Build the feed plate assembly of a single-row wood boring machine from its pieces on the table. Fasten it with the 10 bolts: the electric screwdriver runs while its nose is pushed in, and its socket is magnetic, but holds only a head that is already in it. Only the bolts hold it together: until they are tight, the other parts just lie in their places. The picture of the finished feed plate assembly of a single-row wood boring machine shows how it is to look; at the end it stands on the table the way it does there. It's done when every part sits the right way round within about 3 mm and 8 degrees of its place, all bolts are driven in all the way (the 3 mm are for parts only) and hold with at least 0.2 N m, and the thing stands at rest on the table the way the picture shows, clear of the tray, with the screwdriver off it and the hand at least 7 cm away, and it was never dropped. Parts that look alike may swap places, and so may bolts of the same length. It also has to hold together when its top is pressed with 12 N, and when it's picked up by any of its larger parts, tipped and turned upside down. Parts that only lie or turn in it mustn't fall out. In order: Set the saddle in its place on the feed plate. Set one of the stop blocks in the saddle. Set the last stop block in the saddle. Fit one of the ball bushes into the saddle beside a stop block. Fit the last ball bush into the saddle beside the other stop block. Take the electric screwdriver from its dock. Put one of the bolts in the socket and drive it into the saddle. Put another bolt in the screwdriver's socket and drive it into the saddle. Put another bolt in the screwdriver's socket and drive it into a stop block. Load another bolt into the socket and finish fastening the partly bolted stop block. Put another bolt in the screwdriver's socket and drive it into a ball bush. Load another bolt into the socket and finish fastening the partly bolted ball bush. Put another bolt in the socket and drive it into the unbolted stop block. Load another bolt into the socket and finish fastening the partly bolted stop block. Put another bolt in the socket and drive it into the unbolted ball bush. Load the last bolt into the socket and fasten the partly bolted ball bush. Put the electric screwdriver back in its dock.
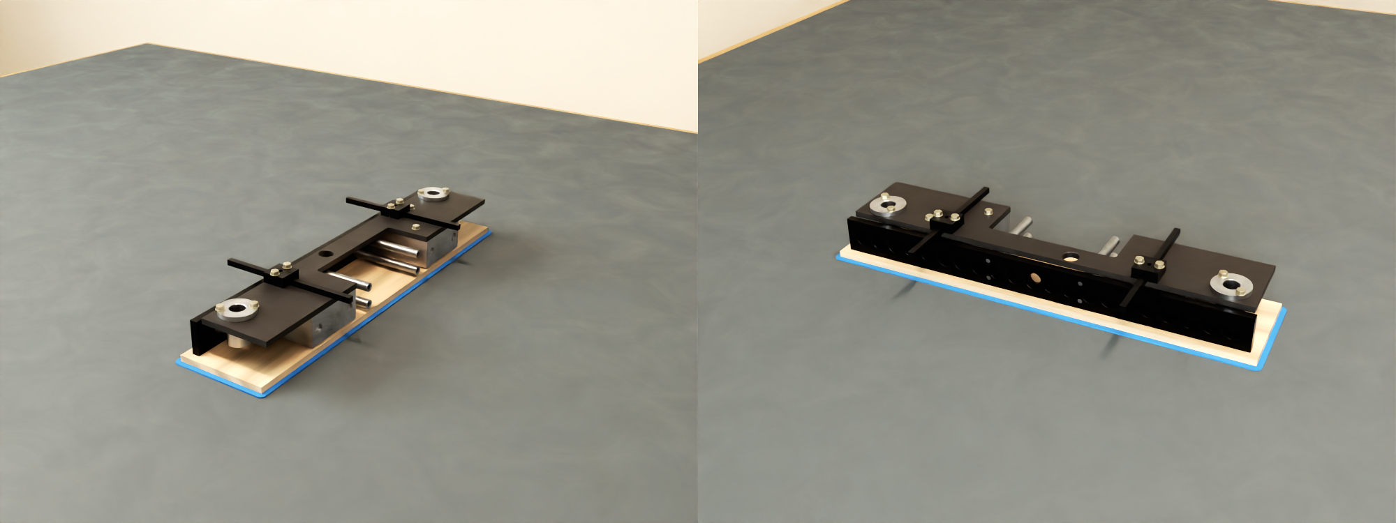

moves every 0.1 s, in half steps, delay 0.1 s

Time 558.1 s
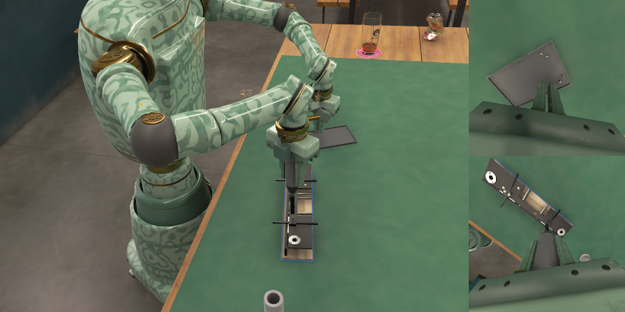C538 R520668441500600500571500429033e458607406 L551707542500600501415500552006e530637610

hold
hold
hold
hold
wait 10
L499500502500504500500
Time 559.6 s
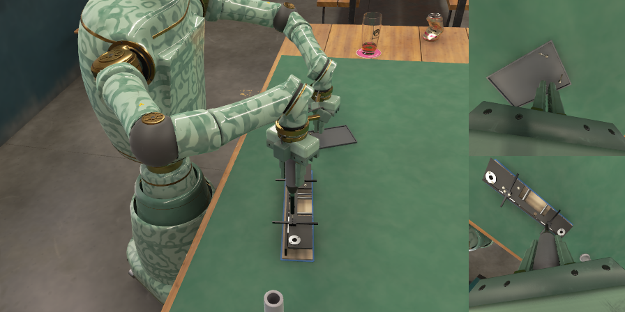C538 R520668441500600500571500429033e458607406 L551707542500600501415500552006e530637610

L497500503500518500500
L496500505498530499500
L495500506498534499500
L495500506500534500500
L495500506500534500500
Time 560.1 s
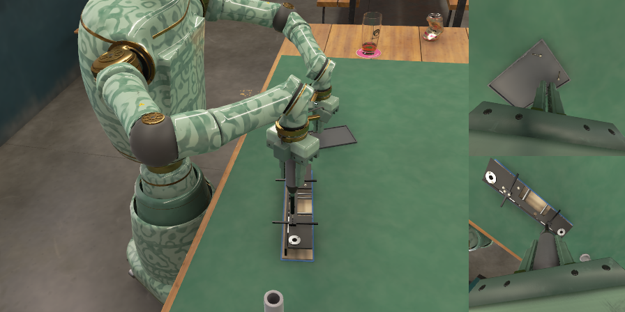C538 R520668441500600500571500429033e458607406 L550707543501600500428500570006e529637611

L495502506500536500500
L495502506500534500500
L495500506500530500500
L497502503500516500500
L497506500
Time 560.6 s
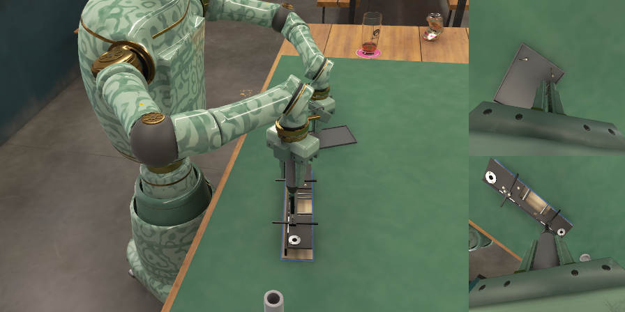C538 R520668441500600500571500429033e458607406 L549708545501600500453501588006e528638613

L497506500
L499504502500500500500
L500502500
L500502500
L499504502
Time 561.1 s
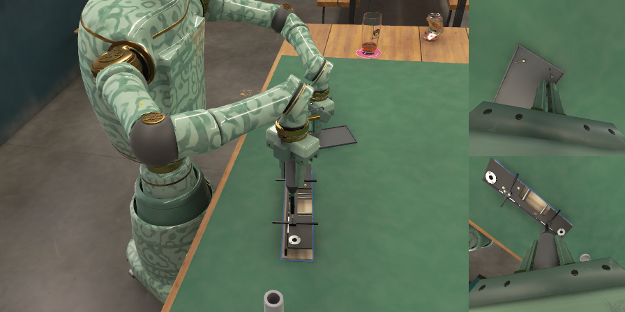C538 R520668441500600500571500429033e458607406 L549709544500600500453501588006e528639612

L500498500
L499498502
hold
L499500502
hold
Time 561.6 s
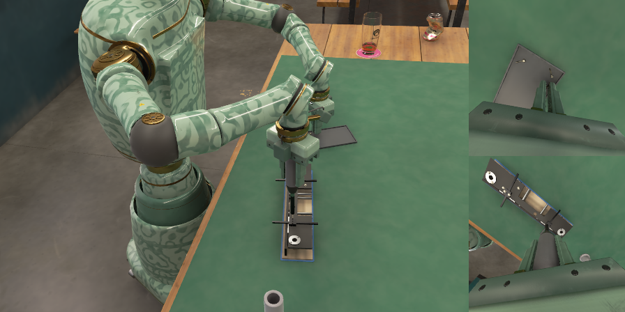C538 R520668441500600500571500429033e458607406 L549709545500600500453500588006e528639613

hold
hold
hold
hold
hold
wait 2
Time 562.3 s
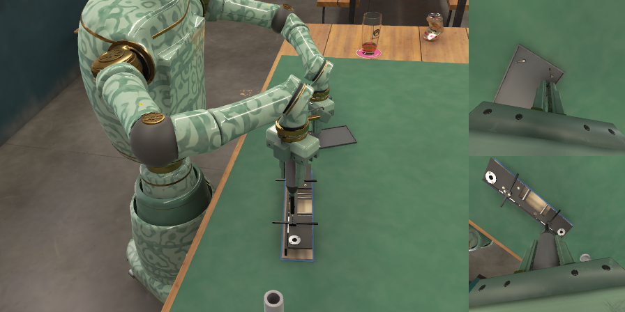C538 R520668441500600500571500429033e458607406 L549709545500600500453500588006e528639613

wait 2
L498502499
L501502496
L502500494
L501500493
L499502492
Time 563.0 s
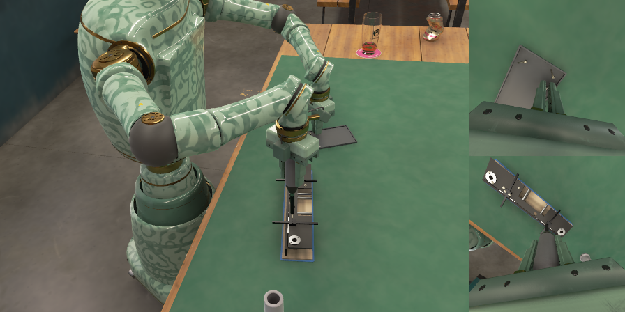C538 R520668441500600500571500429033e458607406 L550709543500600500453500588006e529639611

L500502490
L501500493
L501500496500500500504
L500500497
hold
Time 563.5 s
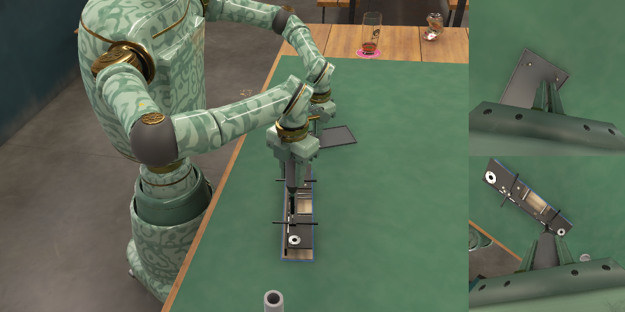C538 R520668441500600500571500429033e458607406 L550709541500600500453500588010e529639609

L500498500
L500496500
L502490501
L503488503
L505490504500500500503
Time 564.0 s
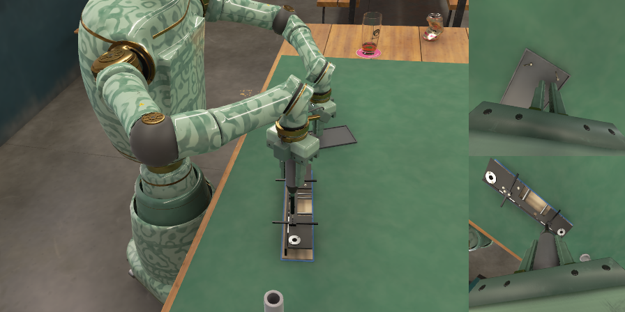C538 R520668441500600500571500429033e458607406 L550708541500600500453500588010e529638610

L506494505
L506498505500500500495
hold
hold
hold
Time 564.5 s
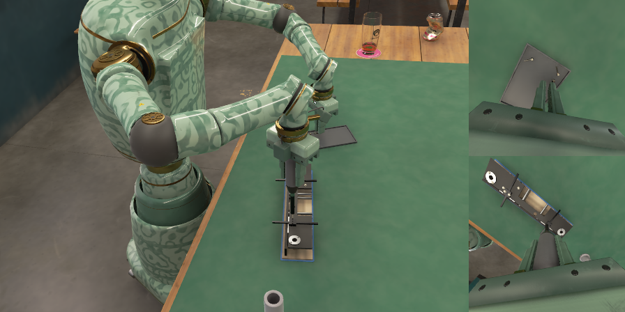C538 R520668441500600500571500429033e458607406 L552707542500600500453500588006e529638610

hold
hold
hold
hold
hold
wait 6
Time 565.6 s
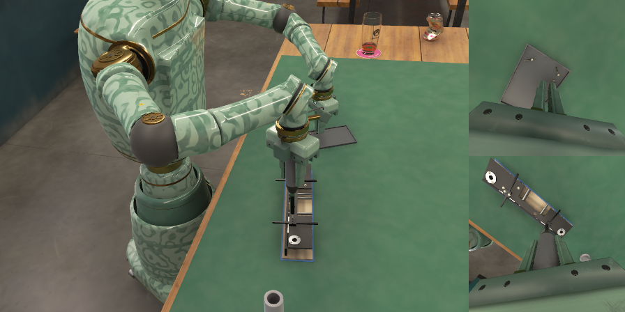C538 R520668441500600500571500429033e458607406 L551707542500600500453500588006e529638610

hold
hold
hold
hold
hold
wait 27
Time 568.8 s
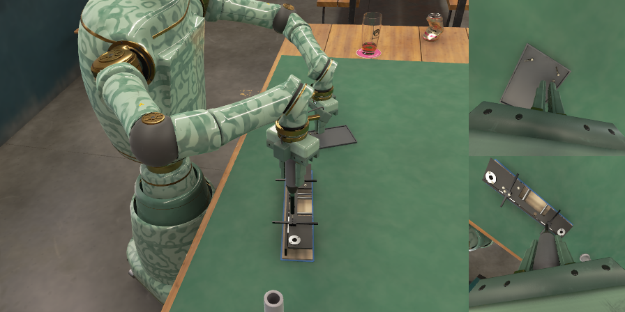C538 R520668441500600500571500429033e458607406 L551707542500600500453500588006e529638610

hold
hold
hold
hold
hold
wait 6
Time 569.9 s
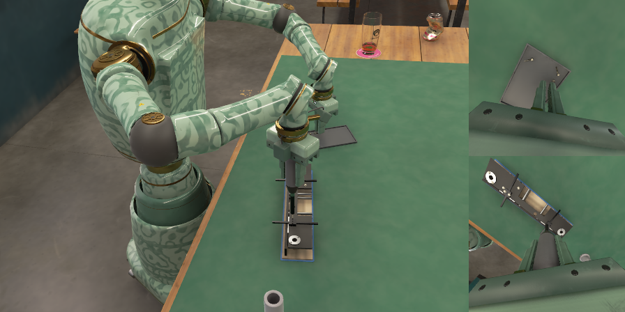C538 R520668441500600500571500429033e458607406 L551707542500600500453500588006e529638610

hold
hold
hold
hold
hold
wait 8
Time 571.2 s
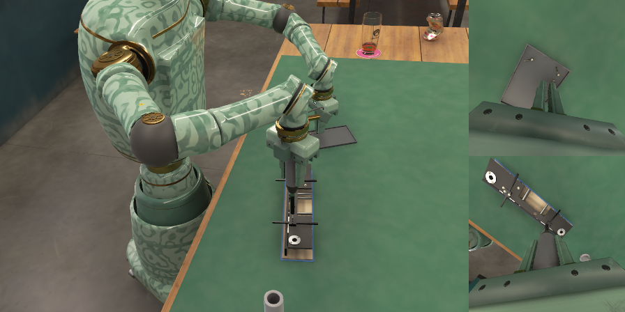C538 R520668441500600500571500429033e458607406 L551707542500600500453500588006e529638610

hold
hold
hold
hold
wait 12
R498500499
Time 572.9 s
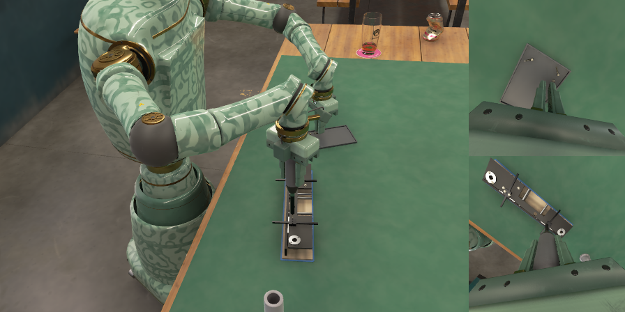C538 R520668441500600500571500429033e458607406 L551707542500600500453500588006e529638610

R498504499
R498504499
R500502500
R502500501
R502500501
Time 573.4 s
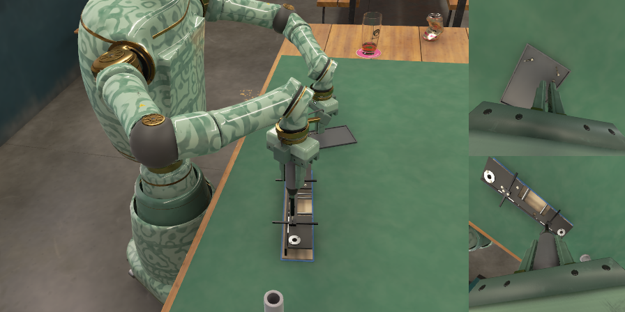C538 R520669441500600500571500429033e458608406 L551707542500600500453500588006e529638610

hold
R499498504
R496496505
R493496502
R494498498
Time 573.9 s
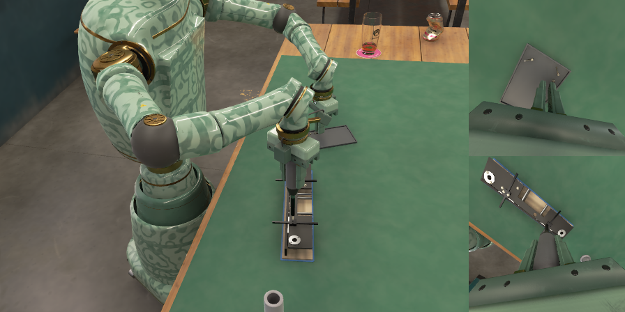C538 R520670442500600499571499430033e458608406 L551707542500600500453500588006e529638610

R497498495
R499498494
R503498497
R504498501
R505496504
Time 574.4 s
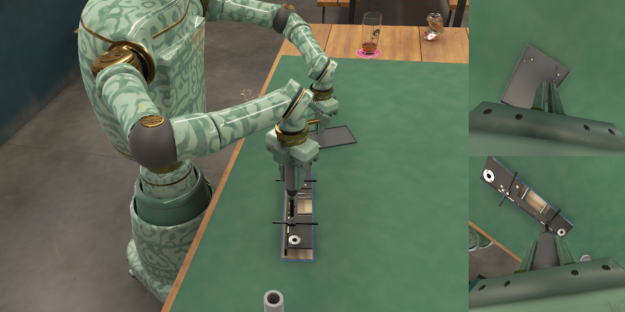C538 R520670441500600500571500429033e458608406 L551707542500600500453500588006e529638610

R499496504
R493496502
hold
R497498500
R500500500
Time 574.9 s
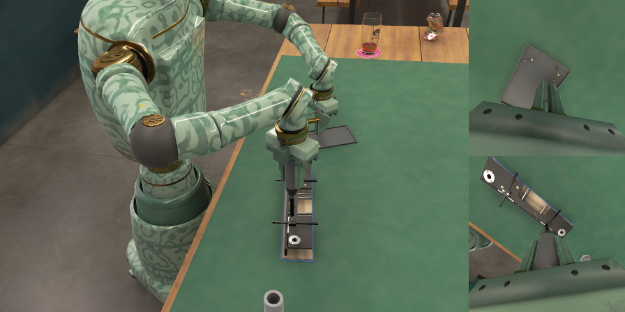C538 R520670441500600500571500429033e457608405 L551707542500600500453500588006e529638610

R500502500
R500502500
R499502502
R499502502
R499502502
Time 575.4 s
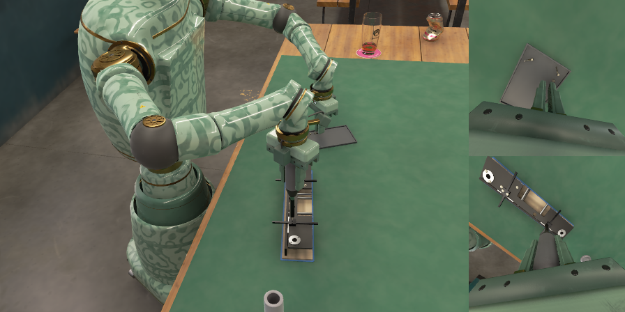C538 R520671441500600500571500429033e458608406 L551707542500600500453500588006e529638610

R500502500
R501500498
R500498500
R499498504
R497498503
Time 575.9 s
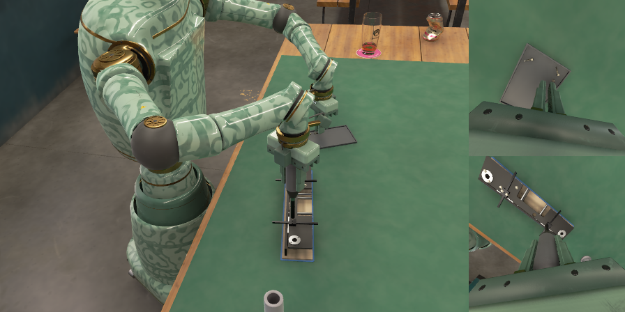C538 R520672441500600500571500429033e458609406 L551707542500600500453500588006e529638610

R494498501
hold
R497500497
R500500497
R503498497
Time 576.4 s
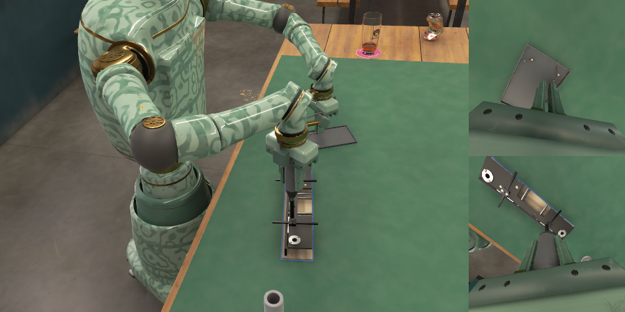C538 R520672441501600500571500430033e457609405 L551707542500600500453500588006e529638610

R503498500
R503498503
R499498502
R494498501
hold
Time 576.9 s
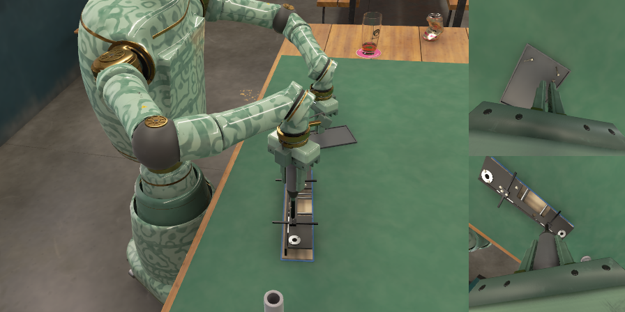C538 R520672441500600500571500430033e458609406 L551707542500600500453500588006e529638610

hold
R500502500
R500504500
R500506500
R498508499
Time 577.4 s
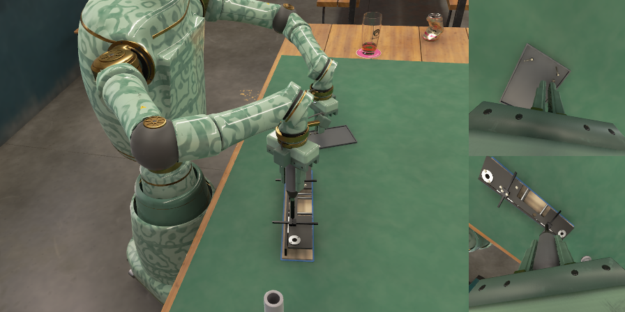C538 R520672441500600500571500429033e458609406 L551707542500600500453500588006e529638610

R498508499
R500496500
hold
hold
hold
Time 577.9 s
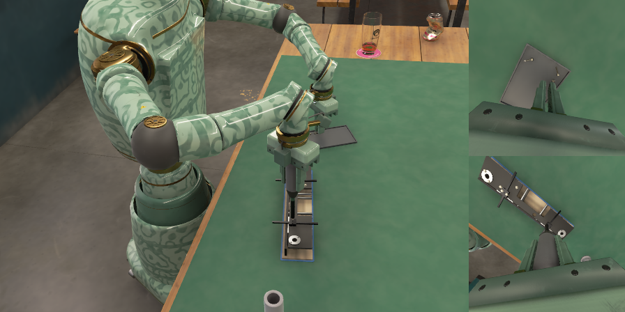C538 R520672441500600500571500430033e458609406 L551707542500600500453500588006e529638610

hold
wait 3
R497502500
R497504500
R498506499
hold
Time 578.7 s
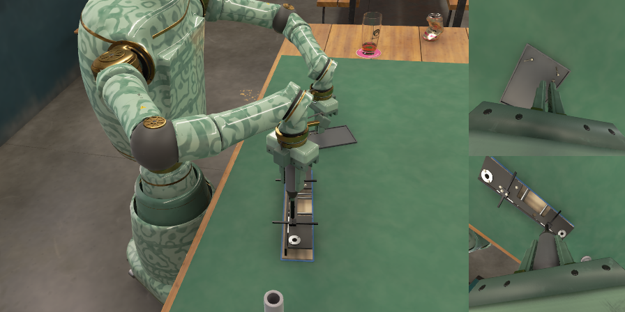C538 R520672441501600500571500429033e458609406 L551707542500600500453500588006e529638610

hold
hold
hold
hold
R500506500
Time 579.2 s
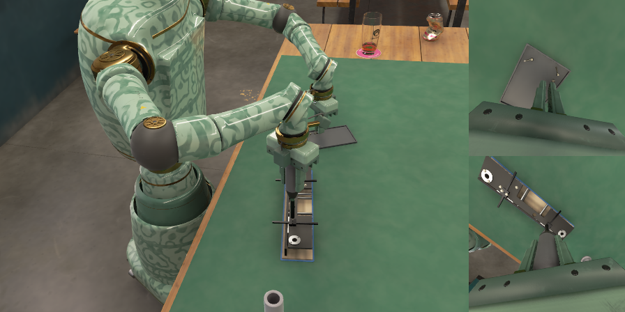C538 R520672441500600500571500429033e458609406 L551707542500600500453500588006e529638610

hold
R498506499
R498506499
L499500502500510500500
L499502504500522500500
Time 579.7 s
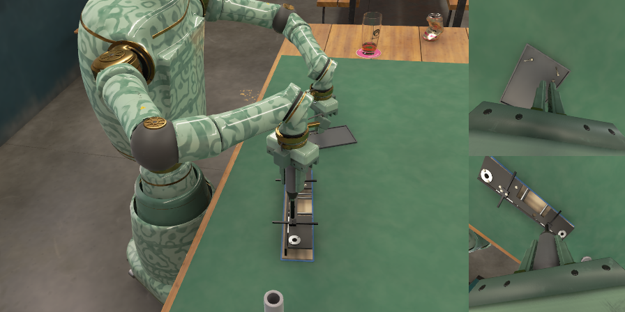C538 R520672441500600500571500429033e458609406 L551707542500600500456500590006e529638610

R500508500 L499502507500530500500
L499502507500530500500
L499502507500530500500
R498506499 L499502507500528500500
L499504504500520500500
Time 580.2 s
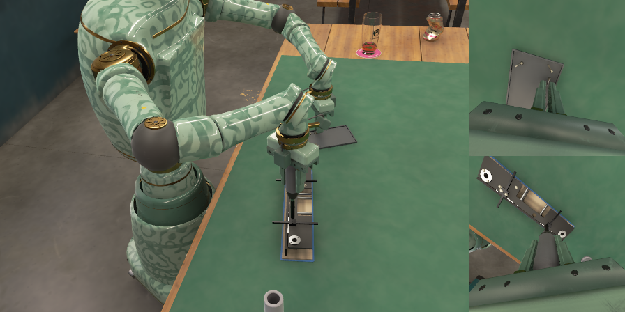C538 R520673441500600500571500430033e458609406 L551708544500600500483500598006e528639612

L499508502
L500510500
R498508499 L500510500
L500506500
L500504500
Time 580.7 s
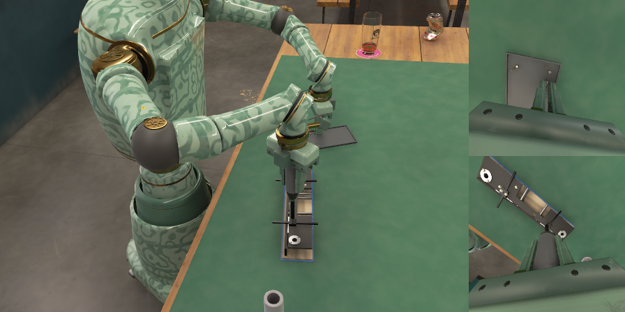C538 R520673441500600500571500430033e458610406 L551710545500600500486500599006e528640612

L500504500
L498504499
R500508500 L498504499
L500500500
hold
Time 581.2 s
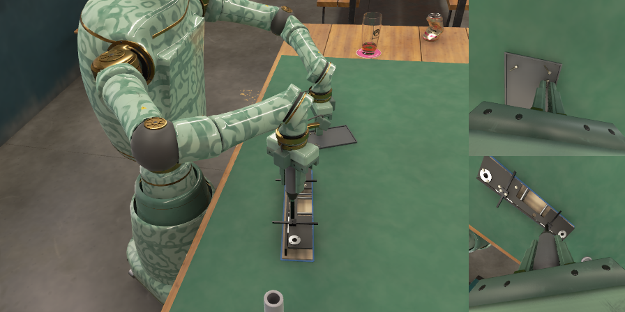C538 R520673441500600500571500430033e458610406 L551711545500600500486500599006e528640612

hold
hold
hold
hold
hold
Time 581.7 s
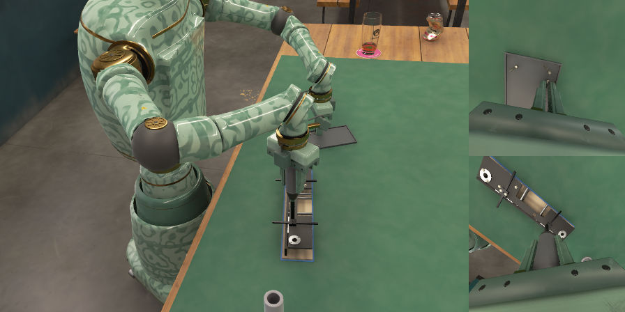C538 R520673441500600500571500430033e458610406 L551711545500600500486500599006e528640612

hold
R498508499 L498500499500500500494
hold
hold
hold
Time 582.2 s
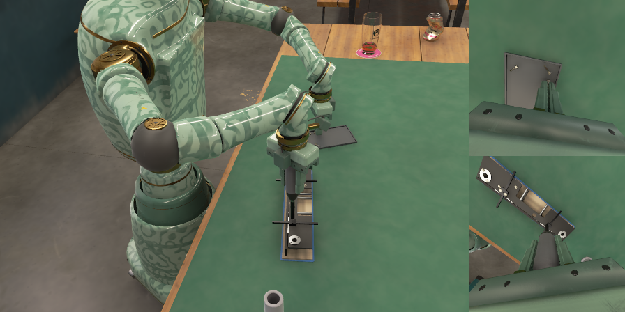C538 R520673441500600500571500430033e458610406 L551711545500600500486500599001e528640612

hold
hold
R498508499
hold
hold
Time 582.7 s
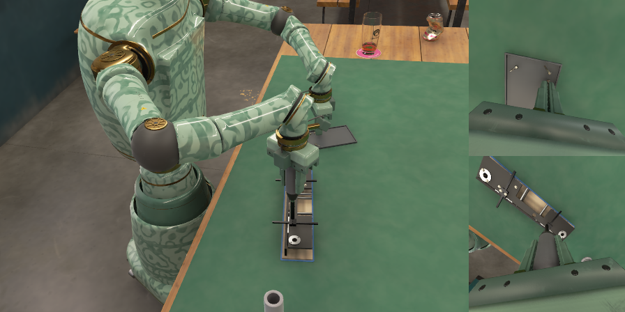C538 R520674441500600500571500430033e458610406 L551711545500600500486500599001e528640612

hold
R500508500
hold
hold
hold
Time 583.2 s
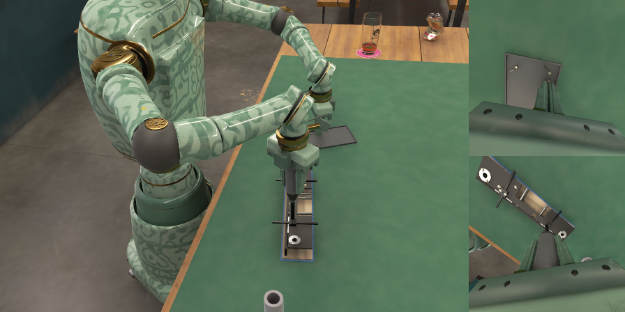C538 R520674441500600500571500430033e458610406 L551711545500600500486500599001e528640612

R498508499
hold
hold
hold
hold
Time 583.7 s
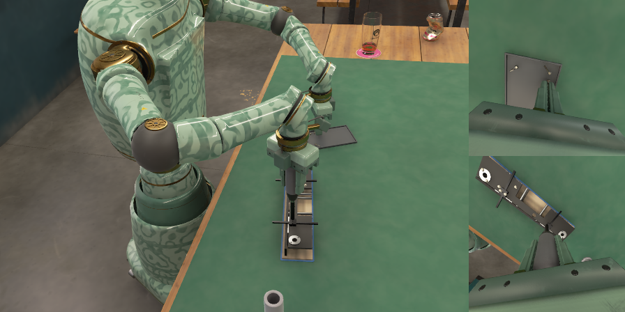C538 R520674441500600500571500430033e458610406 L551711545500600500486500599001e528640612

hold
hold
hold
hold
hold
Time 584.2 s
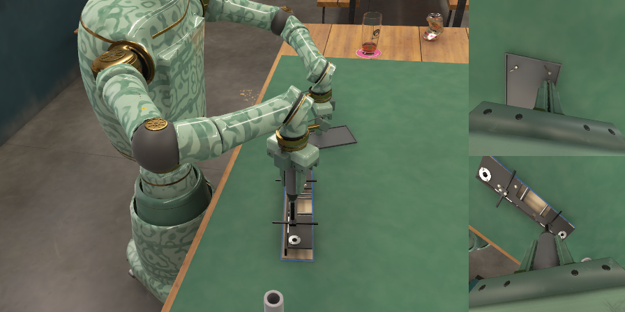C538 R520674441500600500571500430033e458610406 L551711545500600500486500599001e528640612

R499508502
hold
hold
R498508499
hold
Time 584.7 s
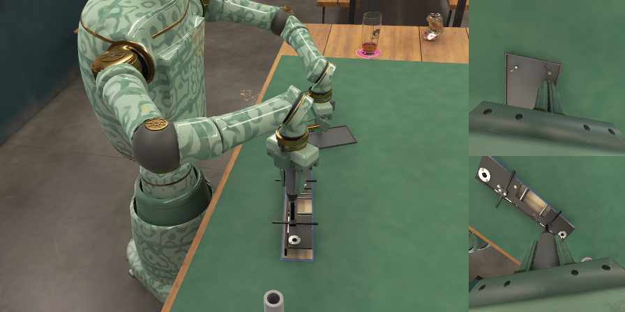C538 R520674441500600500571500430033e458610406 L551711545500600500486500599001e528640612

hold
hold
Re500518500
hold
hold
hold
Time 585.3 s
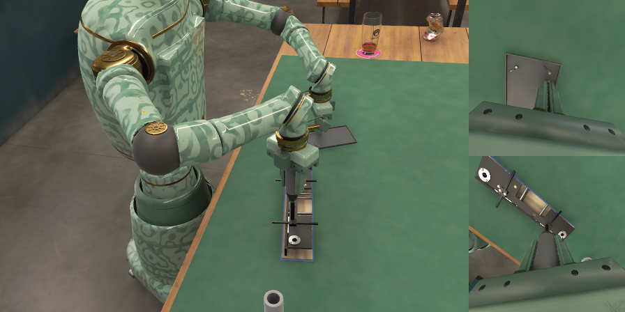C538 R520674441500600500571500429033e458612406 L551711545500600500486500599001e528641612

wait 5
R500504500 L501496498
R500498500 L501488498
R499486502 L498476499497498500500
R499472502 L497462495493494502500
R501456511 L493456486485486506500
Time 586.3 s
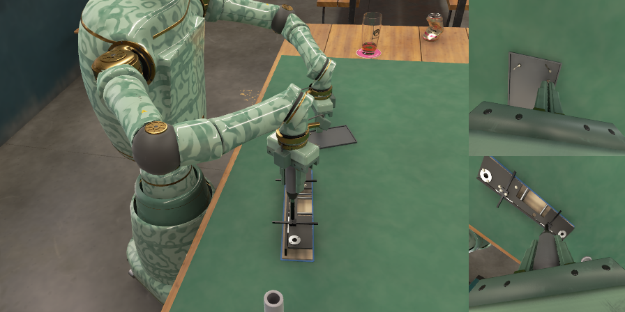C538 R520671441500600500571500430033e458610406 L551706544500600497484503599001e528638613

R505450532 L486460473471474510500
R509456552 L483468460456462516500
R516458572 L480474452445456523500
R520458586 L478474448442452530500
R520460589 L476472447442452536500
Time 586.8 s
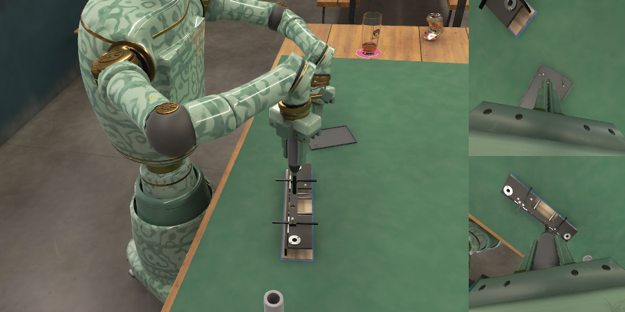C538 R524659457500600499571500429033e468603412 L546697533490589456447533578001e523642623

R519462588 L475468449443456538500
R517462586 L475466451443460544500
R519460588 L476466450441464550500
R520460589 L478468454444470553500
R520460589 L479466457447474555500
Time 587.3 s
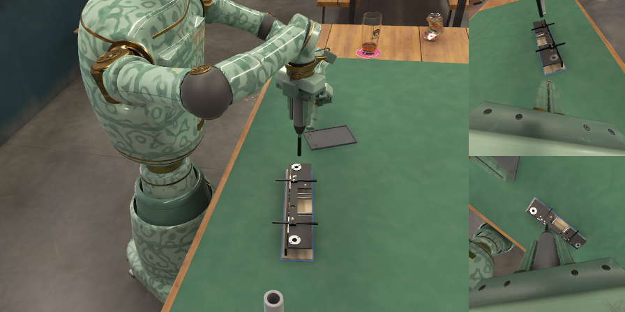C538 R529649481500600499571500429033e483593427 L540687519483548414411530534001e513654629

R520462586 L479466457449480556500
R518470582 L481470464454486550500
R516480575 L487480474465490536500
R515490564 L493488486479494522500
R513500554 L495494493
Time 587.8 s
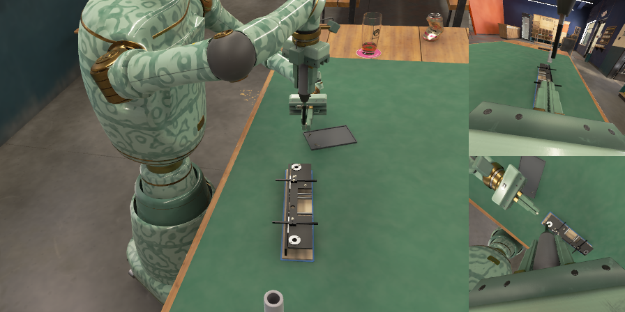C538 R535642503500600499571500429033e493587445 L536680511483508402401500517001e503668623

R510508542 L497498497497500503500
R507508529
R505504517
R501500508
R499498502
